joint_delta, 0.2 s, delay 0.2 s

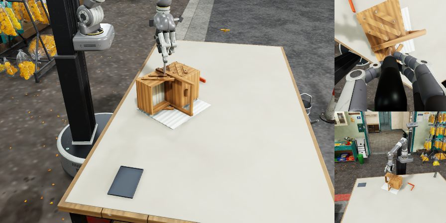R joints 27 29 -25 83 -13 84 -12, 478 -422 317, -2 -1 -100, 41 -91 0, 19, tips 0 -23 175, 30 16 177, 0 19 177, -30 95 176. Torso joints 744. Base. Camera 486 -1762 855, 1 84 -55, 100 -1 0

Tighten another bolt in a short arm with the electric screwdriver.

R501502501502503495501486t500522490i500482493m500484494r500500500
